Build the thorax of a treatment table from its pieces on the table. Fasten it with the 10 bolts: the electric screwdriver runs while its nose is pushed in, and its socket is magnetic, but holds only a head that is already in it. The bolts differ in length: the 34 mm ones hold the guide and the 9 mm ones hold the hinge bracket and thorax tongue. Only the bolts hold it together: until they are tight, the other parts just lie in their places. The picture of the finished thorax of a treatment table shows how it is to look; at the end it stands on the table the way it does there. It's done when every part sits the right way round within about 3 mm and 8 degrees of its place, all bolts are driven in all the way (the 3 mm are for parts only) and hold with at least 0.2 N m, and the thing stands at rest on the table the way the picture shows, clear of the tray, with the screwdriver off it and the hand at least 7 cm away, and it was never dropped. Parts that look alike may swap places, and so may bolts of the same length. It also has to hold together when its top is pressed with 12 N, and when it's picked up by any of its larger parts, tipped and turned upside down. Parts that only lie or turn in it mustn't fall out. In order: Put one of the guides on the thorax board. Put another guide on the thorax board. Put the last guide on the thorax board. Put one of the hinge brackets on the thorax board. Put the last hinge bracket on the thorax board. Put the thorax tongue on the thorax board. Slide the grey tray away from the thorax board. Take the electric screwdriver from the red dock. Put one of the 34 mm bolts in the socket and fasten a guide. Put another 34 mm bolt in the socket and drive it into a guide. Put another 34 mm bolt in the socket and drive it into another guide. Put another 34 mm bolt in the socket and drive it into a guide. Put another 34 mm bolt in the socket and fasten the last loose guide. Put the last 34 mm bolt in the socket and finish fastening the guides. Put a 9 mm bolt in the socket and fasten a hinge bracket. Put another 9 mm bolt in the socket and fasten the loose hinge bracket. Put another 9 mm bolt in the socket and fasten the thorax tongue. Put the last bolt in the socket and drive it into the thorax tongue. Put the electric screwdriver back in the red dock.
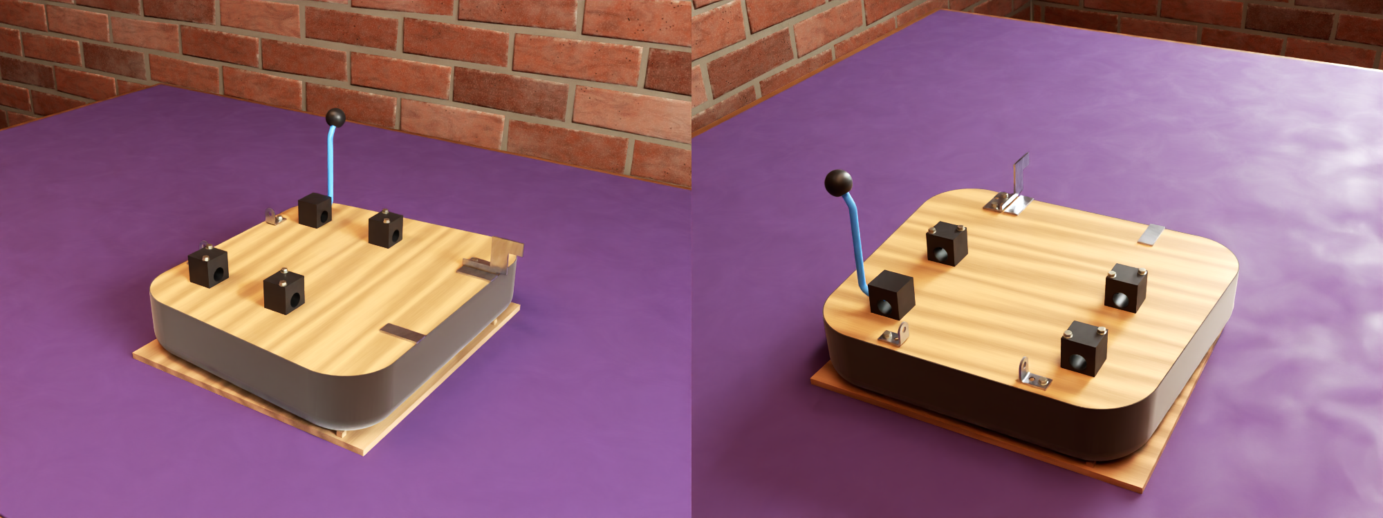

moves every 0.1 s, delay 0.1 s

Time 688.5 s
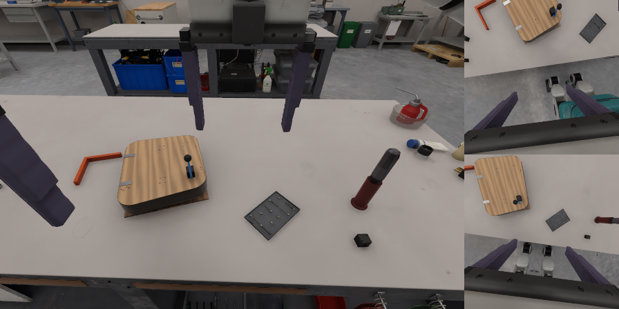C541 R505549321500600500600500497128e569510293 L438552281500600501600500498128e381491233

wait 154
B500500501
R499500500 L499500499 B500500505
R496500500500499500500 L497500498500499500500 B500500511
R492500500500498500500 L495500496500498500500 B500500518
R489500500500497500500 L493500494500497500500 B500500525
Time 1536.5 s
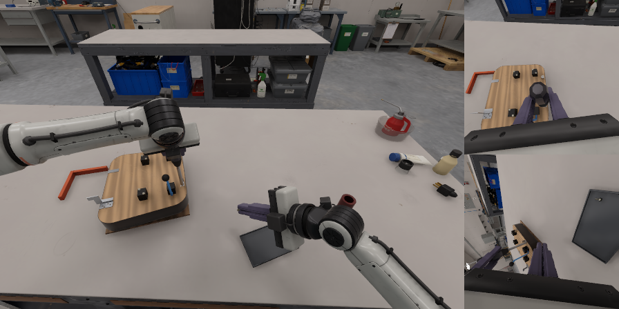C541 R506625334437556553515576437002e594608241 L457605369481579558595499532031e404547294

hold
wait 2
R500500501499500501500
hold
R500501501500500500500
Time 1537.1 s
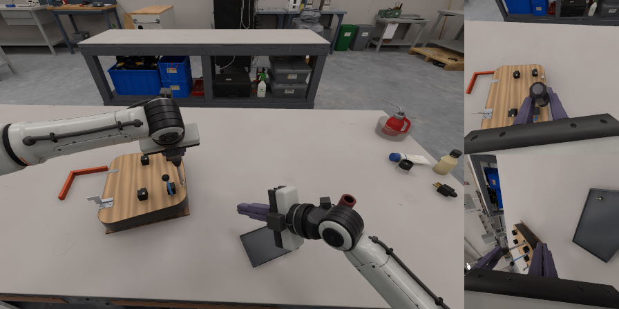C541 R506625334437556553514576436002e594608242 L457605369481579558595499532031e404547294

hold
hold
R500500500
hold
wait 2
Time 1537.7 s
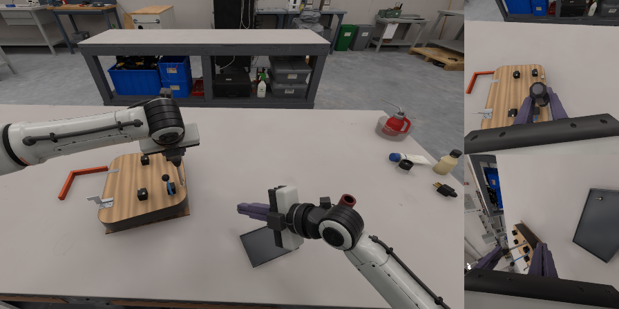C541 R506625334437556553514576436002e594608242 L457605369481579558595499532031e404547294

hold
hold
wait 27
L500501499
R500500500499501502500 L501494499
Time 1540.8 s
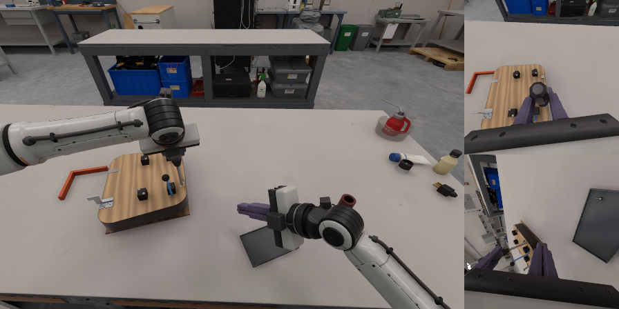C541 R506625334437556553514576436002e594608242 L457605369481579558595499532031e404547294

R499498501498503506500 L502489499499501500500
R498495501497505510500 L504482498499502500500e500488501
R497494500495506513500 L507480495498505500500
R496494502494507515500 L511482493496509500500
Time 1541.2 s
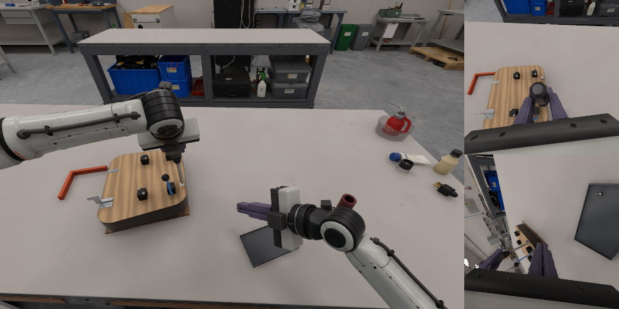C541 R506623334434551554502574433002e593610238 L458599368482580558595500530031e404543294

R496495503494507515500 L516483490496513500500
R496495502494506516500 L520484486496516500500
R497494501494506516500 L523484485496517500500
R496493501494506516500 L525485486496517500500
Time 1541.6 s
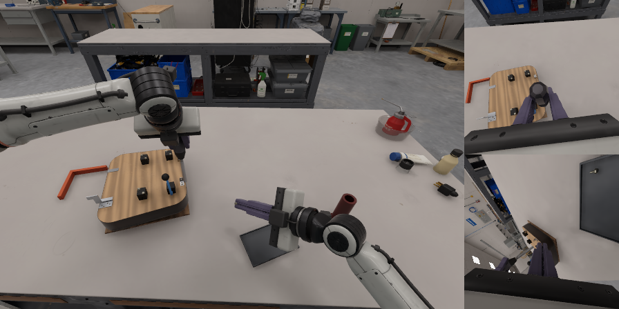C541 R504621335428540557478565427002e589612233 L466591363494583555600501509031e402539293

R496493502493505516500 L525485487497518500500
R497494502493505517500 L524485487498518499500
R497494501493504517500 L523484487498518499500e499492499
R497495501493503516500e495499493 L523483486499518499500
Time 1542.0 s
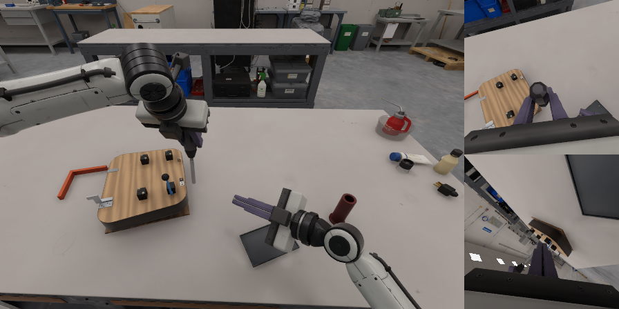C541 R502617336424527559458548423002e586614229 L477585357509586551598500481031e402536293

R497493502493503516500 L523483486500518498500
R497493501493503516500 L523484486500518498500
R497494501492502516500 L523485485500518498500
R497494501492501517500 L525484485502518498500
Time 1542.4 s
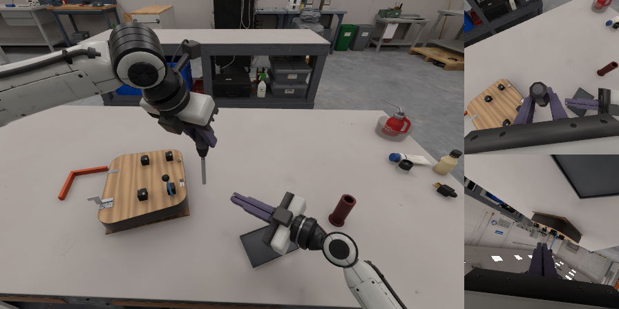C541 R501616336421515560445527421002e582615227 L487579350525586545589498455031e402535293

R497493501493501516500 L524484485503517498500
R498494501494501514500 L524483485503517497500
R498496501495500511500 L523486486503517497500
R499498500497500506500 L521489488504515498500
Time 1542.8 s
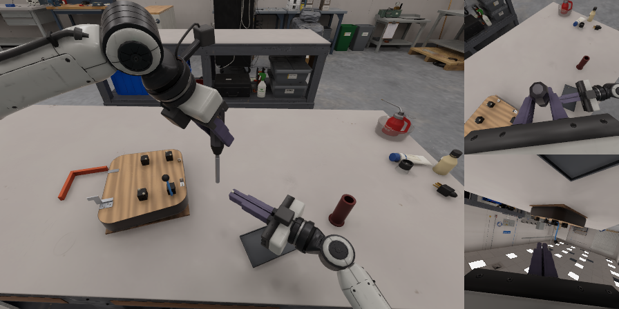C541 R500613337420503560440505420002e578616226 L498572344540583540574498432031e403535293

R500499500499500503500 L515496491504512498500
L509503493502508498500
L504507496501504499500
L502506499
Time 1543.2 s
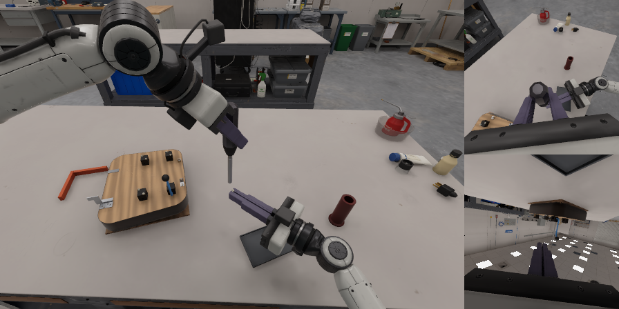C541 R500612337420500560440500420002e577616225 L504572340548580537562499421031e403537293

L501503500
hold
hold
hold
hold
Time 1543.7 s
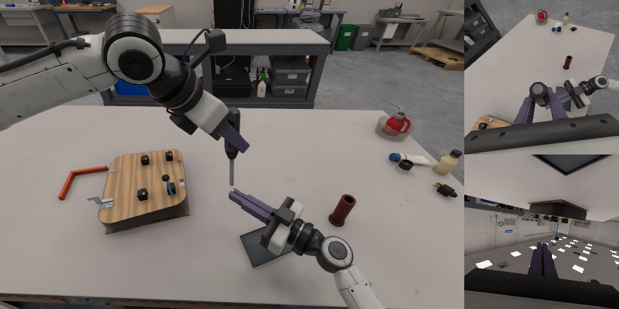C541 R500612337420500560440501420002e577616225 L505573340548580537561499421031e403538294

hold
R500500499500500500509
L500499499
R500500500
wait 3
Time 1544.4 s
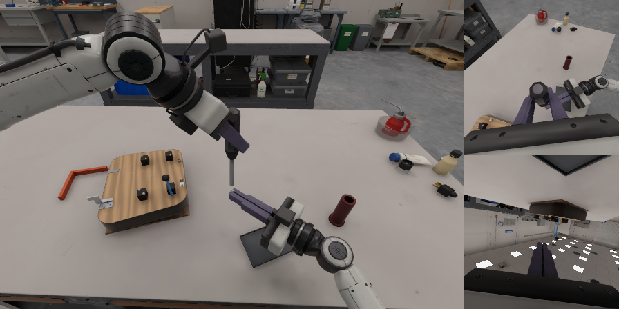C541 R500612337420500560440501420002e577616225 L505573340548580537561499421031e403538294

R500500500500500500509
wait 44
L500503499
L502510499
L502512499
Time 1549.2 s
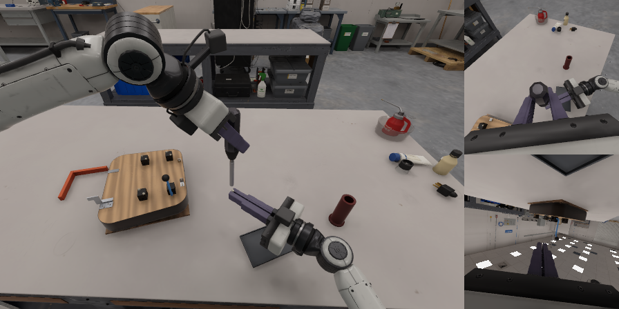C541 R500612337420500560440501420002e577617225 L505574340548580537561500421031e403539294

L501510499
L500506499500505500500
L501504498500513500500
R500499500 L501503498500517500500e495504497
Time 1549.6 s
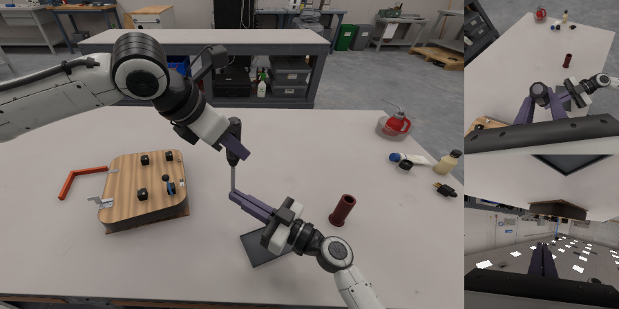C541 R500612337420500560440501420002e577616225 L506578340550579534556500417031e402542293

R500498500500500500500e501500500 L500502498500517500500
L500501497500518500500
L500501497500518500500e502504501
L500498498501513500500
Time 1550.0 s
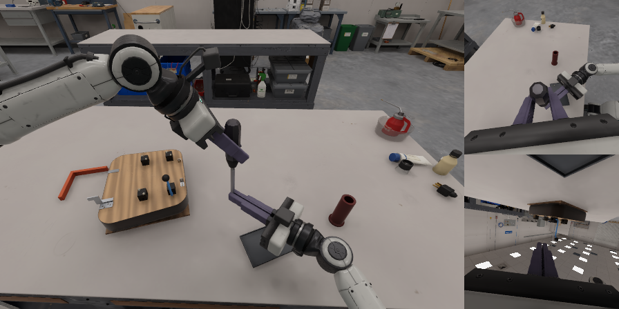C541 R500612337420501560440500420003e577616225 L506579338558579518531499405031e402544293

L499499500
L498499501500501501500
L499500500
L500500499
